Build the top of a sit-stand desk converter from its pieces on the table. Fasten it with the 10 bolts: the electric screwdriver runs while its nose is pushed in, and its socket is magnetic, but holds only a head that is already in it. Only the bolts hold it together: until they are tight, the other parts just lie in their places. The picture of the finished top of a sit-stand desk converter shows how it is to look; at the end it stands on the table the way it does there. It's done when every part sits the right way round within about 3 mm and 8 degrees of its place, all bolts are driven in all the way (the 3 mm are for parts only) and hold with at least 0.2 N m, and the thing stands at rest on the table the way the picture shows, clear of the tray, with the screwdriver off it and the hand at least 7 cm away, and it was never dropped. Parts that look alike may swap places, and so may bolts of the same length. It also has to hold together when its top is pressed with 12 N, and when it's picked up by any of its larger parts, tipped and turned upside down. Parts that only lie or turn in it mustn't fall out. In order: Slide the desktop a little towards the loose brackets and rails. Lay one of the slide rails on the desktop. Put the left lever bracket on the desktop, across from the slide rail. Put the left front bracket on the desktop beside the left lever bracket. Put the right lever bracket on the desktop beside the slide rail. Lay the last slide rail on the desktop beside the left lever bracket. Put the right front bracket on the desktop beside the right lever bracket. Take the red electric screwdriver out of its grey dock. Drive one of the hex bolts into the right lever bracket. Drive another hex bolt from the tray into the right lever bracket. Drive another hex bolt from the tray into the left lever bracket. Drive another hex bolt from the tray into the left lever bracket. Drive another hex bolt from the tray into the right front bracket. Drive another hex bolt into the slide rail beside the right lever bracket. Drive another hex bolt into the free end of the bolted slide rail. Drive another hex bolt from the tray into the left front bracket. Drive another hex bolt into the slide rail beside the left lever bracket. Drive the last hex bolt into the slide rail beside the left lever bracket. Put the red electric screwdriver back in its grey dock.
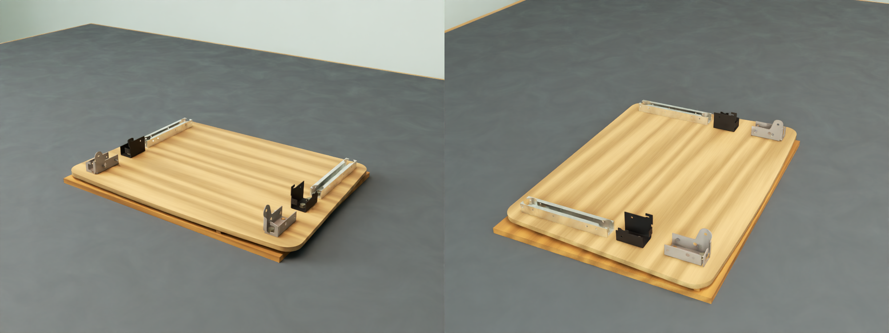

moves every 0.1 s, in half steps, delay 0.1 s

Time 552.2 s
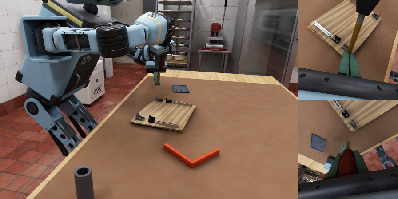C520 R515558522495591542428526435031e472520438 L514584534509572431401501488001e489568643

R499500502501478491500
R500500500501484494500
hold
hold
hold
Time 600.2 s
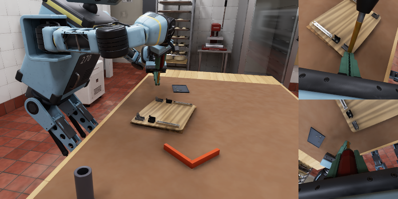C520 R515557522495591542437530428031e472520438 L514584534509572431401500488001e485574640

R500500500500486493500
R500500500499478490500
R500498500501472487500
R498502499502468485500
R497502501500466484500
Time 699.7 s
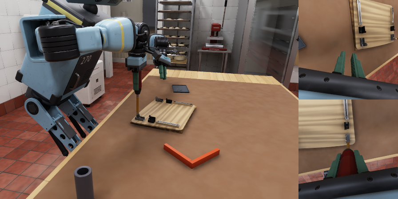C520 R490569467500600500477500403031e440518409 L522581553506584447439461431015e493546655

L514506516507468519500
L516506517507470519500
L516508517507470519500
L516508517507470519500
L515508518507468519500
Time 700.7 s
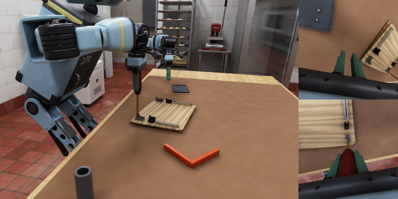C520 R490569467500600500477500403031e440517409 L531586562503593463504463407015e496545652

L515506518509466512500
L516506517509466512500e506492494
L516508517508466514500
R500498500 L516508517508468514500
L515508518509468512500
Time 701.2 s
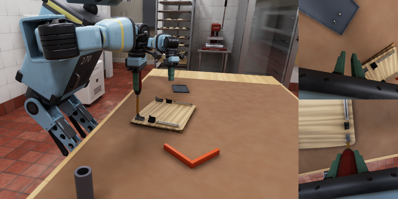C520 R490569467500600500477500403031e440517409 L535588567502596471538473412015e497544651

L515506518510466511500
L516506517508464510500
L516506517509466508500
L515506518509466508500
L515508518509464508500
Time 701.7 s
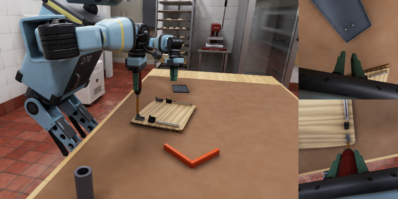C520 R490569467500600500477500403031e440517409 L539589572500598480567485427015e498544649

L516506517509464508500
L516506517510466506500e507492493
L516508517510466506500
L516510517509468508500
L512516515507472507500
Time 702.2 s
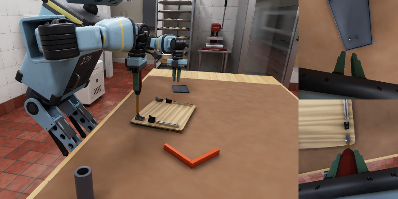C520 R490569467500600500477500403031e440517409 L543592577499599488588496453015e500543646

L510522511505478503500
L507530504503486502500
L504530500502492501500
L501524498
L501516498
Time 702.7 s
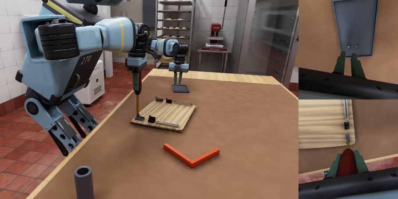C520 R490569467500600500477500403031e440517409 L545599578497600492594500467015e500546644

L500508500
hold
hold
hold
hold
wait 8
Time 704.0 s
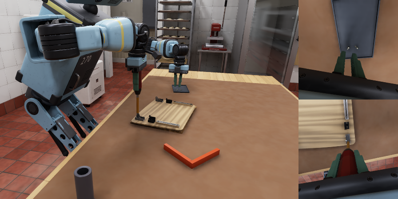C520 R490569467500600500477500403031e440517409 L545600578497600492594500467015e500546644

hold
hold
hold
hold
hold
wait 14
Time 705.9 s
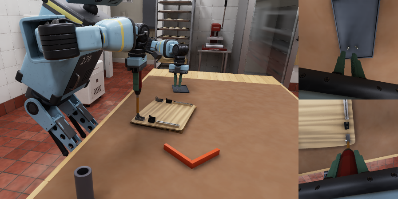C520 R490569467500600500477500403031e440517409 L545600578497600492594500467015e500546644

hold
hold
hold
hold
hold
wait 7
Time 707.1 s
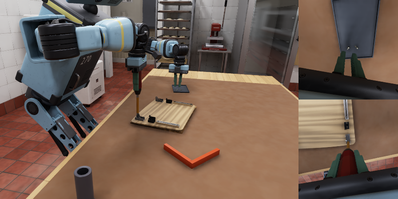C520 R490569467500600500477500403031e440517409 L545600578497600492594500467015e500546644

hold
hold
hold
hold
hold
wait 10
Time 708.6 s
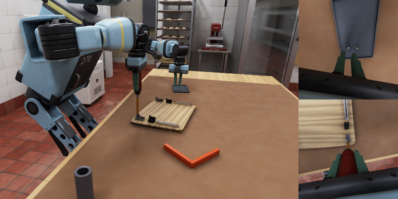C520 R490569467500600500477500403031e440517409 L545600578497600492594500467015e500546644

hold
hold
hold
hold
hold
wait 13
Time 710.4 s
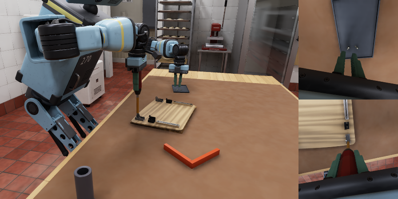C520 R490569467500600500477500403031e440517409 L545600578497600492594500467015e500546644

hold
hold
hold
hold
hold
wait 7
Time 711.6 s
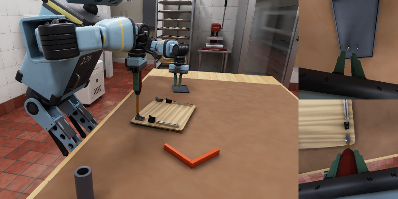C520 R490569467500600500477500403031e440517409 L545600578497600492594500467015e500546644

hold
hold
hold
hold
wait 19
L500500500500500500493
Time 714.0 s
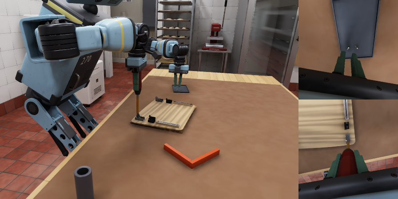C520 R490569467500600500477500403031e440517409 L545600578497600492594500467015e500546644

R499500502 L498502499
R499504502 L498506499500502500500
R499512502 L497510501500504500500
R498520503 L496512502500506500500
R498520503 L497516501500506500500
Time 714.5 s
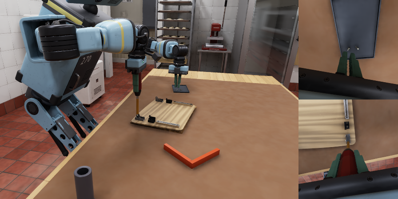C520 R490572468500600500477500403031e440518409 L545601578497600492594500465007e500547644

R499514502 L498518499500506500500
R500510500 L497518498
R500506500 L498516499500502500500
L498510499
L500506500
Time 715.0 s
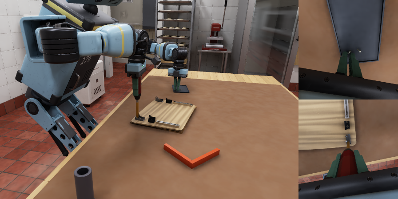C520 R490575468500600500477500403031e440520409 L544606578496600492592500461007e499549644

hold
L500502500
L500502500500500500493
hold
hold
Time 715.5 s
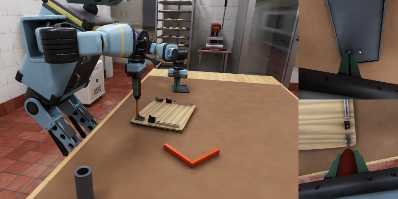C520 R490575468500600500477500403031e440520409 L544606578497600492592500461002e499549644

hold
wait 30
R500500500 L500498500
R500502500 L500492500
R500506500 L500478500
R501508498 L497464498501502498500e504478505
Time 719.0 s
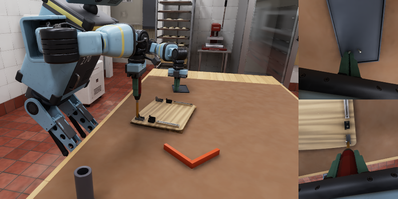C520 R490575468500600500477500403031e440520409 L544606578497600492592500461001e499549644

R501508498 L493458493499508497500
R501510498 L491460485498514496500
R500510500 L485470474497520493500
R500510500 L481482465495526490500
L477492460493530489500
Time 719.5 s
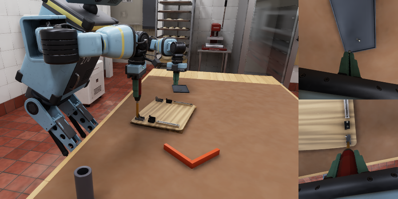C520 R490576468500600500477500403031e440521409 L542596575500600491588496452001e500544644

L476496459493534489500
L476498459494534487500
L474500458494534487500
L473500456492534486500
R500508500 L473500456491534488500
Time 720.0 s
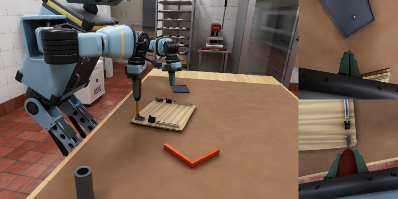C520 R490577468500600500477500403031e440521409 L535594564508598484567483428001e501546643

L473498456494534487500e504500490
L473496456495534485500
R498508499 L475496457496532484500
L472498457496532484500
R500508500 L474496458499532483500
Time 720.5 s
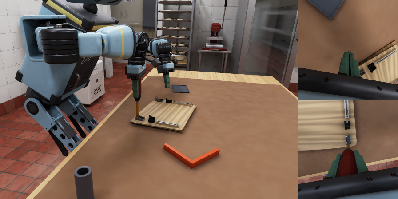C520 R490577468500600499477500403031e440520409 L528594551514596475538471412001e502547640

L474498458500532481500
R500508500 L475498457498532480500
L472496457497532482500
L474496458499532483500e511498478
R500508500 L476498459500532481500
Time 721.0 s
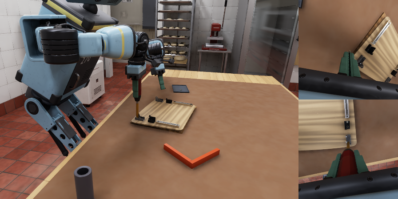C520 R490577468500600499477499403031e440521409 L520593540522592468504466406001e503549634

L476498459500532481500
R498508499 L476496459498530480500
L474498458501530479500
R500508500 L474498458502530478500
L476496459503528476500e510494464
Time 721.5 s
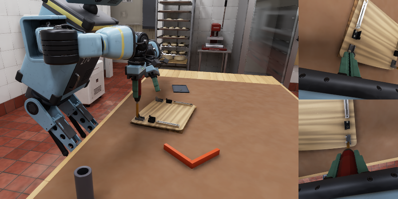C520 R490577468501600499477500403031e440521409 L513592529528587460470468410001e506549627

L474496458503528476500
L472496457503528476500
R501508498 L474496458503528476500
L474496458505528477500
L474498458505528477500e507490458
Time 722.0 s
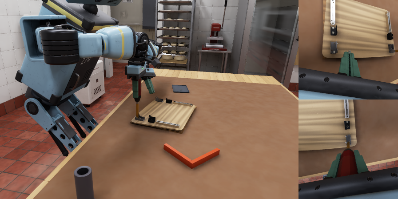C520 R490577468500600499477499403031e440521409 L506591517536581454441482422001e508549616

L476502459504526479500
L480506460503524480500
L491516462502518482500
L500526465500514488500
L508534472501508494500
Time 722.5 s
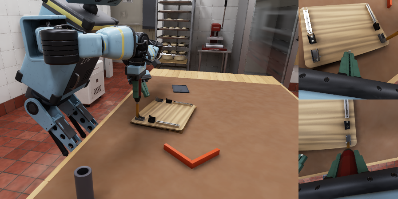C520 R490577468500600500477500403031e440521409 L500592506540575447422498437001e509548606

L514536478e496510484
R500506500 L512530484
R500504500 L509522489
R500502500 L506514494
R501498498 L505508496
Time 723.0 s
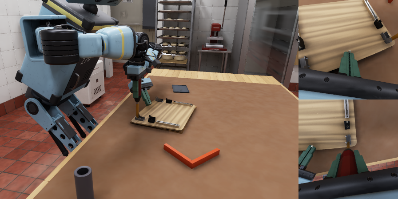C520 R490577468500600500477500403031e440521409 L503600500540574447420500440001e508551601

R501496498 L502504497
R501496498
hold
R500496500 L500500500
hold
hold
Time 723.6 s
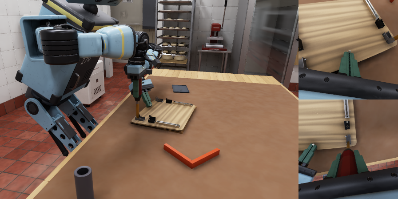C520 R490577468500600500477500403031e440521409 L504602499540574447420500440001e507552601

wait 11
R499492502
R497488501
R498480499 L500502500
R500466500
R503456507502498501500 L498500499
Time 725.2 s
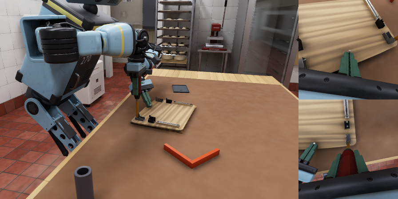C520 R490574468500600500477500403031e440520409 L504602499540574446420500440001e507552601

R511448521504494500500 L496496502
R519448538508490498500 L496490507
R528454557514484497500e536480522 L492478514
R538462572518478497500 L487466520500502500500
R545466584521474496500 L490458531500504500500e509472531
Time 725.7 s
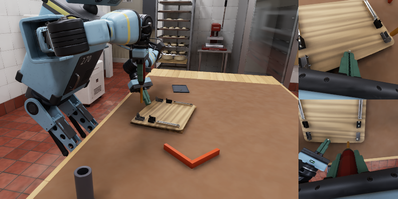C520 R495561478501600508487508401031e445515412 L502599501540574446420500440001e508551602

R550468591524472496500 L496456542500510500500
R548472595525472497500 L509464555498518499500
R545476595525472497500 L518474563498526499500
R544476593524474496500 L528478569497532501500e493450611
R539478585521476496500e546504552 L533486572497536501500
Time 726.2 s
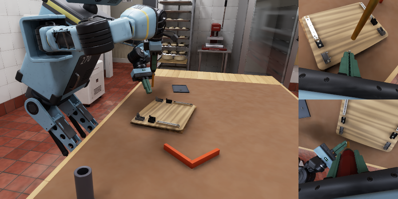C520 R508553503499595530513530406031e461515425 L504589515532573440411501454001e509543619

R533486569518480497500 L536488576498538499500
R526494553514484497500 L534488570498534499500
R515504533508492498500 L528488554497528501500
R507506519504496498500 L519488538498522499500
R502504508 L512492519498514499500
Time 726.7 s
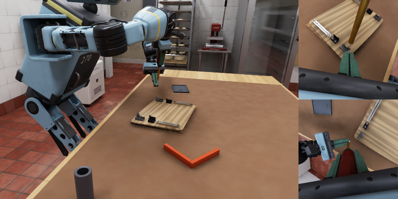C520 R515551518495591541527541413031e470518436 L512585533512572431401500483001e503528645

L505494503500508500500
hold
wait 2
R500498500
hold
hold
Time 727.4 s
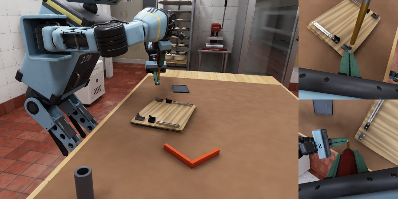C520 R515552519496591541528541413031e471518437 L513584534508572431401500488001e502524647

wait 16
R500500500
R501504503
R499510506
R496516510
R496516510
R499514506
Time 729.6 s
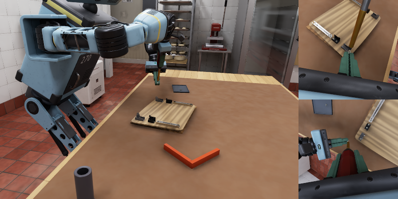C520 R515555520495591541528541413031e471520437 L513584534508572431401500488001e502524647

R500510504502502501500 L500498500
R500506504501504503500
R501502503500510504500
R499502502499518509500
R499502502500526512500e500490500
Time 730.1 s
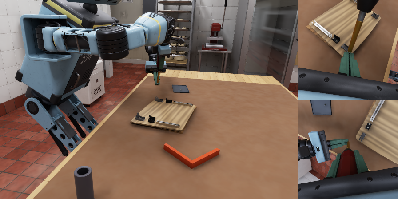C520 R515557521495591542522542412031e472521438 L513584534508572431401500488001e502524646

R499502502499530513500
R499500502498532515500
R499500502498534515500
R499500502500534516500
R500500500500534516500
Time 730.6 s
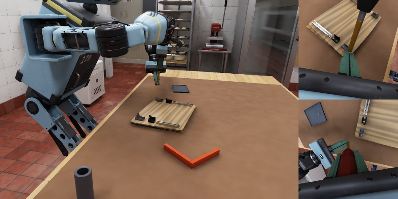C520 R514557521496591541493541409031e471519437 L513584534508572431401500488001e502524646

R500500500500534516500
R499500502498534515500
R499502502498534515500e500488500
R499502502500532516500
R500500500500532516500
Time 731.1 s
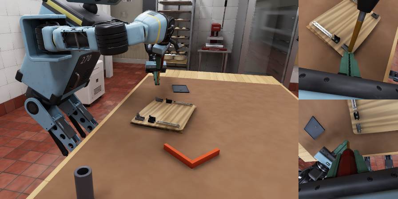C520 R514557521496591541458536417031e471517437 L513584534508572431401500488001e502524647

R500498500498534515500
R499500502498534515500
R499500502498532515500
R500500500499526513500
R500500500500514507500
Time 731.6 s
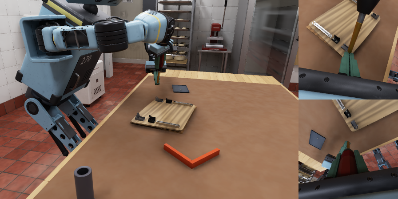C520 R514557522496591542429527434031e471516437 L513584534508572431401500488001e502524647

R500500500500500500500
R497498501501486494500
R498498499502476489500
R500498500501478491500
R500500500500486496500e501496503
